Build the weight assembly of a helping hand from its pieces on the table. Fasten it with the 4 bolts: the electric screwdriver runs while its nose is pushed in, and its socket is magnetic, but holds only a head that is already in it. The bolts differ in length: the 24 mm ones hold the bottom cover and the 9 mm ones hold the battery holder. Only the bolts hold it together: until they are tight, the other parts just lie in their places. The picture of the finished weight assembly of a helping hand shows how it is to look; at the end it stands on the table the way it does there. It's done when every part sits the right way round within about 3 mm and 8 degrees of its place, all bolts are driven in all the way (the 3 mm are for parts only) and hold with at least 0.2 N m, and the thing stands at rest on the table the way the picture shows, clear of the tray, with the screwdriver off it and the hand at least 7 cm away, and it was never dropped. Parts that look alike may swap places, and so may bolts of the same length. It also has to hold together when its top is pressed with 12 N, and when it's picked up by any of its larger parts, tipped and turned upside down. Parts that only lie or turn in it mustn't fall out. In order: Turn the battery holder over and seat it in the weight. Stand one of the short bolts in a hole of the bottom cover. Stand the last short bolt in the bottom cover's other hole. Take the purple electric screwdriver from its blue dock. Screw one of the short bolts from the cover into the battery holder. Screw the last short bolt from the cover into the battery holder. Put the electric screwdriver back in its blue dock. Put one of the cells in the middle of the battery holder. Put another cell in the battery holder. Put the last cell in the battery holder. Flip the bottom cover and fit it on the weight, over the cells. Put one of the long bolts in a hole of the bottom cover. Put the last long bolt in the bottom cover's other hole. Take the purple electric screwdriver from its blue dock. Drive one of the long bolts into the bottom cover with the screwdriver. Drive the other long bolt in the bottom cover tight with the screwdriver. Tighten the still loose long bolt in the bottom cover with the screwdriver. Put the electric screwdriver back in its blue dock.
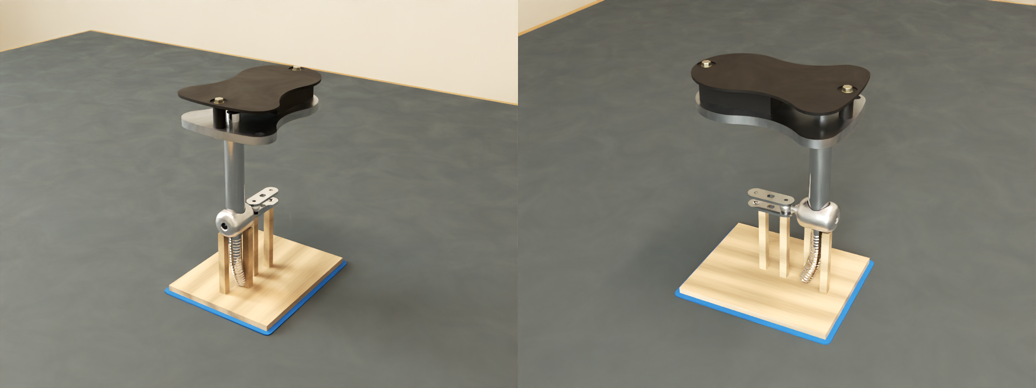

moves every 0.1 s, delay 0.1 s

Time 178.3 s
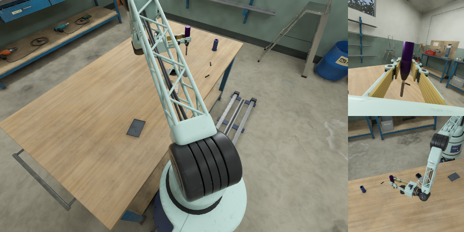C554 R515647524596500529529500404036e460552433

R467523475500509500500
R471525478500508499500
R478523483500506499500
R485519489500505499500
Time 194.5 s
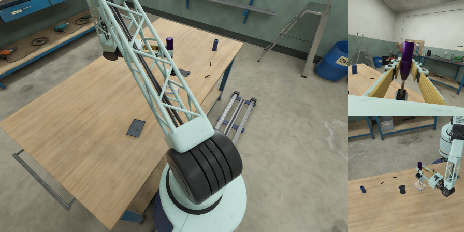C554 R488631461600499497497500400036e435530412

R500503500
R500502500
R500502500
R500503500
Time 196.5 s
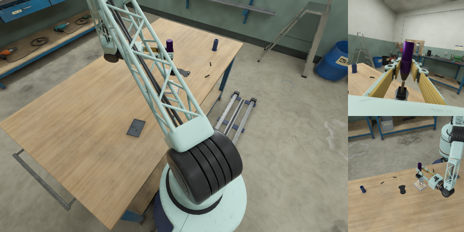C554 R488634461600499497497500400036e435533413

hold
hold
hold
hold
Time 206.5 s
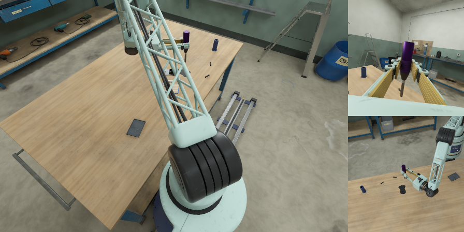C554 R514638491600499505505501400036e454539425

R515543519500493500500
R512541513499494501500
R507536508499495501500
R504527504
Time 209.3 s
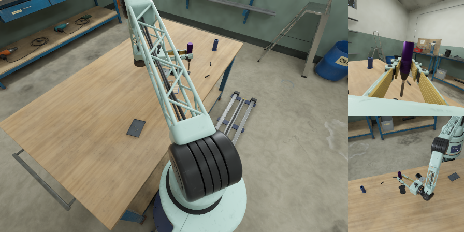C554 R520661499599499514514500401036e457559433

R501509499
R501510499
R501509499500499500500
R500507500
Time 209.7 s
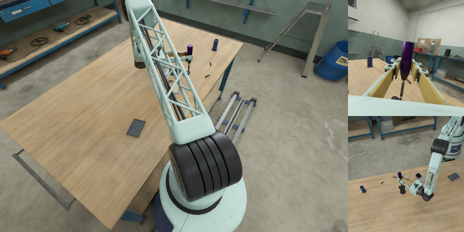C554 R521665499599499513513500401036e457562434

R499505500
R499504500
R499503500
R500504500
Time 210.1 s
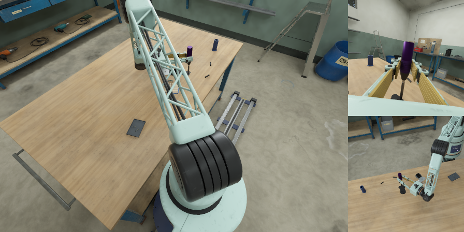C554 R520667499599499514514500401036e457564434

R500504500
R500504500
R500502500
R500501500
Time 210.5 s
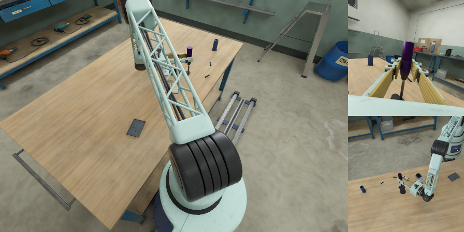C554 R520667499599499514514500401036e457565435

R500497500
R500494500
R500491500
R500487500
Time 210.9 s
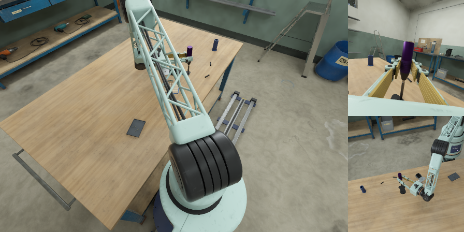C554 R520666499599499514514500401036e457563434

R501487500
R501488500
R500492500
hold
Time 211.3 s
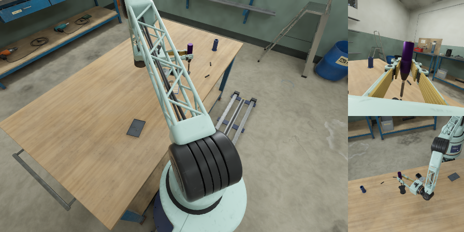C554 R521662499599500515515500401036e457559433

hold
hold
hold
hold
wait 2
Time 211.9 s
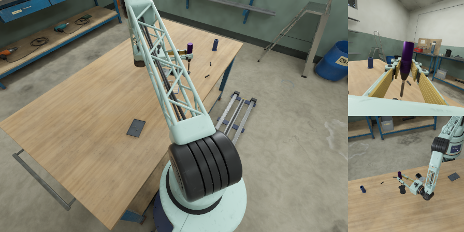C554 R520661499599499514514500401036e457559433

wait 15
R500497500
R500489499500501500500
R499479497
R496468495500502500500
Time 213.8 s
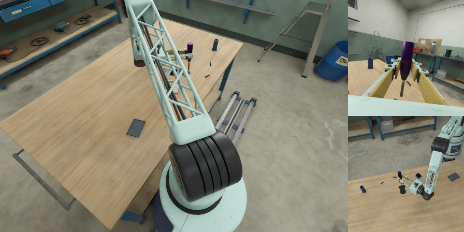C554 R520659499599499514514500401036e457557433

R493461491500503500500
R490457486501505500500
R487457479501505500500
R483458474500505499500
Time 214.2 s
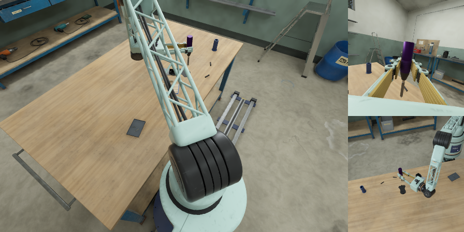C554 R518645496599500511511500401036e457544429

R480460469500505499500
R479464466500506499500
R477469463500506499500
R474477461500506499500
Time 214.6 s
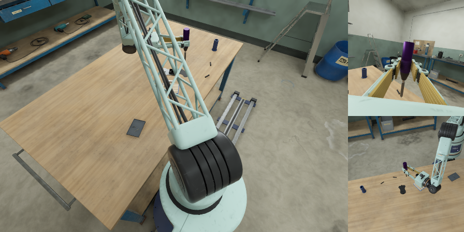C554 R510629483600500507507500400036e452528420

R472486460500507499500
R474496464500507498500
R478505469500506498500
R484512477500505499500
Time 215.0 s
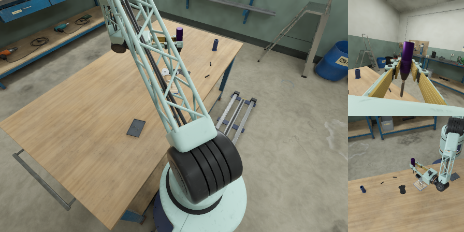C554 R500622468600500501501500400036e445521412

R489513484
R496508493500503500500
R499502498
R500500500
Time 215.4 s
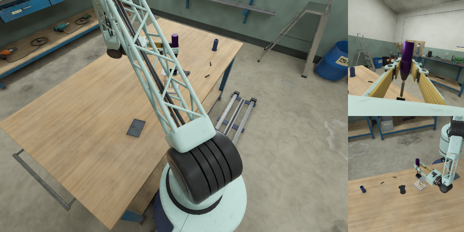C554 R495626461600499497497500400036e440525412

hold
hold
hold
hold
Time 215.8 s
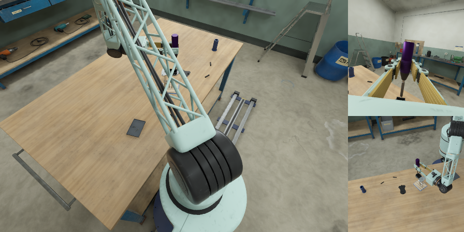C554 R495626461600499496496500400036e440525412

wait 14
R500500500
R500502500
R500504500
R500506500
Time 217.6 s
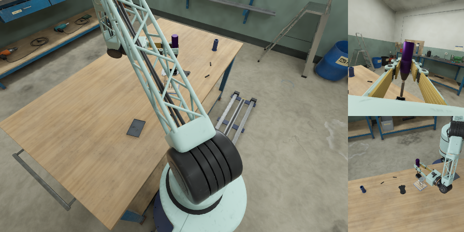C554 R495627461600499496496500400036e440525412

R501506500
R501506500
R500505500
R500504500
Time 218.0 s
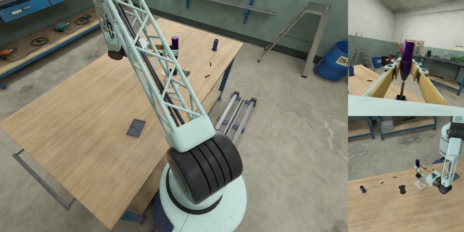C554 R495630461600499496496500400036e440528413

R500502500
hold
hold
hold
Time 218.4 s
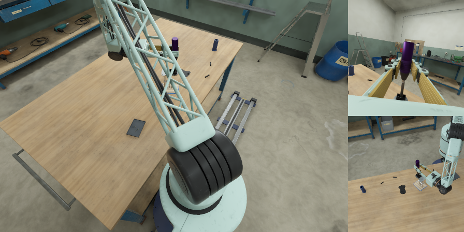C554 R495631461600499496496500400036e440529413

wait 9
R500501500
R500502500
R500503500
R500503500
